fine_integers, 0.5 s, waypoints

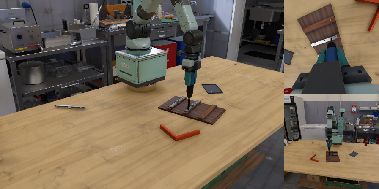R 433 -54 174, 1 1 -100, 8 -100 -1, 36. Camera 1220 -1065 647, -69 60 -40, 66 75 0
43296,-5429,17388,-31319,-1308,-158,3568

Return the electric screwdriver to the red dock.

42093,-3812,17251,-32322,-1370,-1150,0
